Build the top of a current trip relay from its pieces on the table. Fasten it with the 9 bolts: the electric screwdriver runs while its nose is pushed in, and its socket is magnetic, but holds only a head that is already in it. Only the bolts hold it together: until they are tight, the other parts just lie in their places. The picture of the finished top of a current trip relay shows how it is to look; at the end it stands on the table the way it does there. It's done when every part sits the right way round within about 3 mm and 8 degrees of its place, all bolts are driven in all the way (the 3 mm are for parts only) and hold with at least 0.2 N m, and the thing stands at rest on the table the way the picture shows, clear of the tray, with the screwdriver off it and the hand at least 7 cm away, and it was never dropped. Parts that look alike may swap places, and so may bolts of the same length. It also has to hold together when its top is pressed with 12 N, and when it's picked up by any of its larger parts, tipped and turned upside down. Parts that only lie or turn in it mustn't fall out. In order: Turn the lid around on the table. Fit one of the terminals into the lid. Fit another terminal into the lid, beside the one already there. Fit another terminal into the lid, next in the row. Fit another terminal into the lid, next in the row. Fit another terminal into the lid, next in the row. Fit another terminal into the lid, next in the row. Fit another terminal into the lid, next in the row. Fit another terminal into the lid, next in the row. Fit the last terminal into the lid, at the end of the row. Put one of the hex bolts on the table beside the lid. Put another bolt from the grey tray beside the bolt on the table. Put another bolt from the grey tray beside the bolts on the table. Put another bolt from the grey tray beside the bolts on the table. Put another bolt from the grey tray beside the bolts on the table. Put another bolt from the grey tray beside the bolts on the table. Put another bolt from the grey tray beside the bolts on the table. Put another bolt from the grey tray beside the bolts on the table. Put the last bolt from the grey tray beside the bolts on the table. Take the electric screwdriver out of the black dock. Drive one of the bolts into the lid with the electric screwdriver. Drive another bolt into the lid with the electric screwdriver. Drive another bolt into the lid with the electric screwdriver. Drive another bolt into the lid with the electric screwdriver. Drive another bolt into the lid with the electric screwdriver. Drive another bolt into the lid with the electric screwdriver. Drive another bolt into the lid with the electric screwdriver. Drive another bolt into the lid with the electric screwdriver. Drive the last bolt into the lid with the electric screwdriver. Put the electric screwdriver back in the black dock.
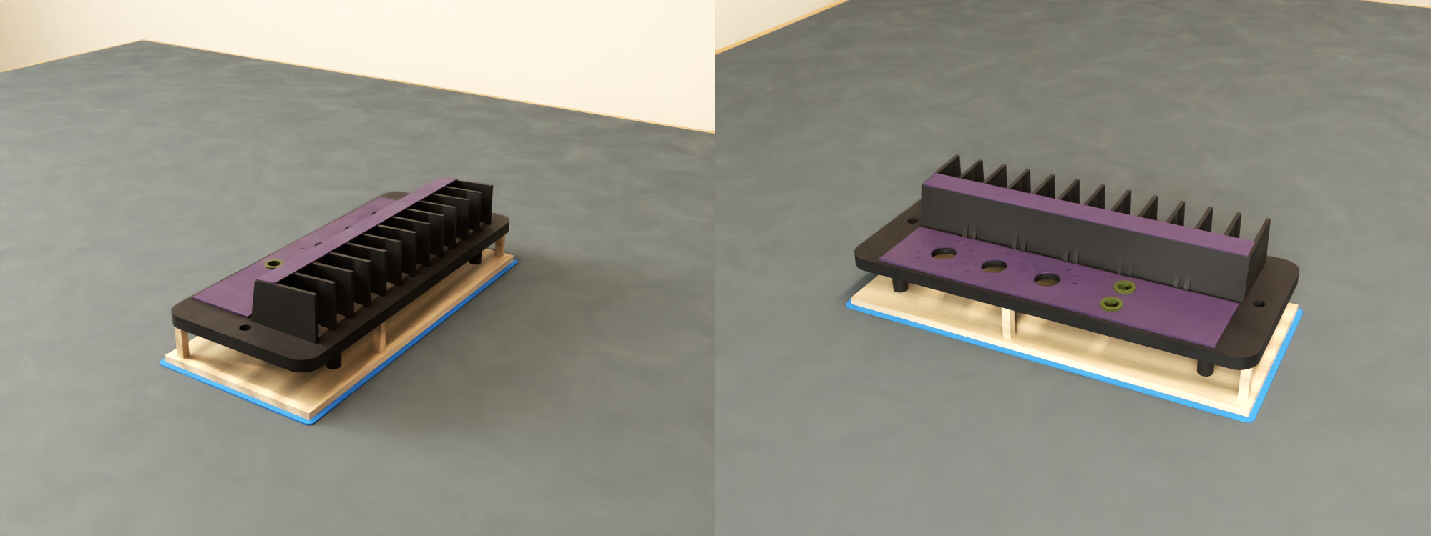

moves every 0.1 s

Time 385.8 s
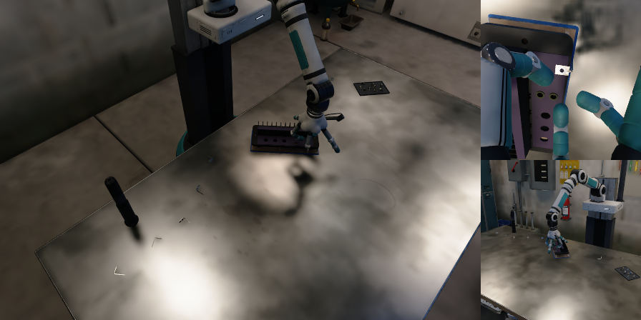C549 R565723468501600509422506438035t500475633i612464629m515521633r485521632l391465632e522591525

R500499500500448495500
R499499500500448495500
R499499501499448495500
R499499501499448495500
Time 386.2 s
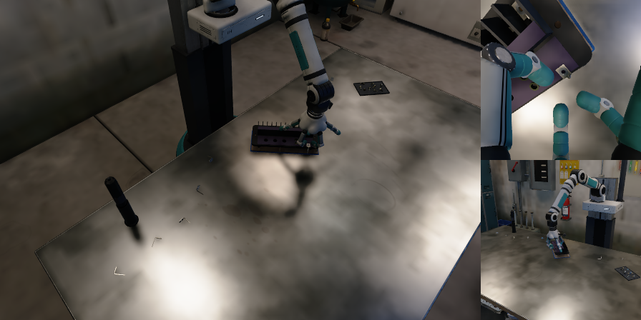C549 R565723468501600510497510401035t500475633i612464629m515521633r485521632l391465632e522591525

R499499500500448495500
R499499500500448495500
R499498500500448494500
R499498500500448494500
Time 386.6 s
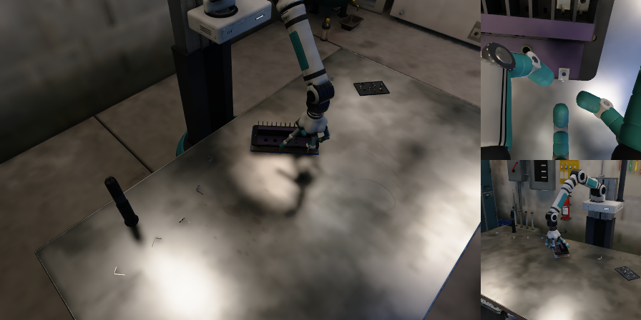C549 R565723468501599511568507427035t500475633i612464629m515521633r485521632l391465632e522592524

R499498500499448494500
R500499500499448494500
R500498500499449494500
R499499500500449494500
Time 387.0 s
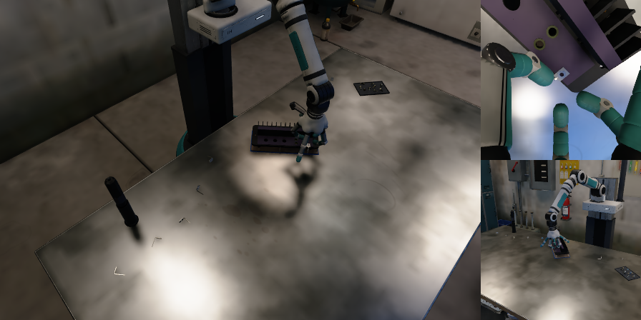C549 R565722468502599511600499494035t500475633i612464629m515521633r485521632l391465632e522592524

R499498500500448494500
R499498501499448494500
R499498501499448493500
R499499501499451494500
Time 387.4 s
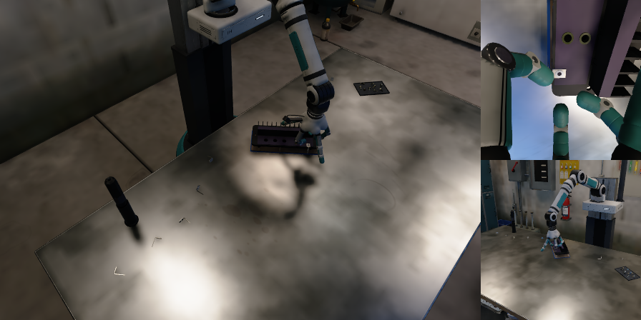C549 R565722468502599512576490565035t500475633i612464629m515521633r485521632l391465632e522592524

R499500501499458495500
R499500501499463495500
R499500500500464495500
R501501500500472496500
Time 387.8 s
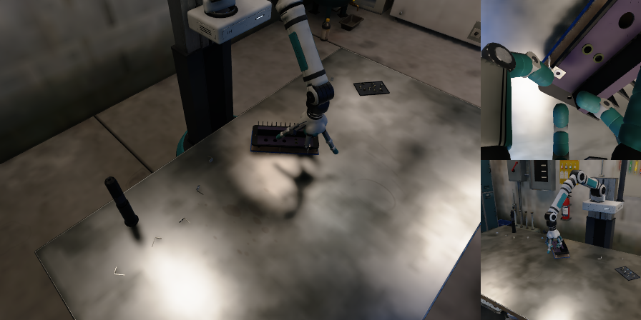C549 R565722468502599513526487596035t500475633i612464629m515521633r485521632l391465632e522592524

R503504499500486498500
R505505499
R505505499
R504503499
